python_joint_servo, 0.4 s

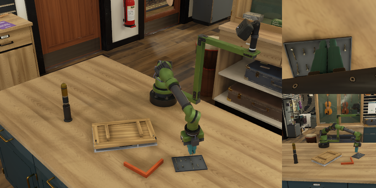R joints -36 63 39 56 -57 93 -19, 302 448 45, -17 -6 -98, -85 51 11, 6. Camera 1329 1145 1051, -61 -61 -50, -71 70 0
arm.servo_j([-0.633, 1.102, 0.688, 0.976, -0.987, 1.631, -0.338])
arm.gripper.move(0.006)

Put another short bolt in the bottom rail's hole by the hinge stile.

arm.servo_j([-0.564, 0.996, 0.619, 1.166, -1.054, 1.797, -0.626])
arm.gripper.move(0.000)
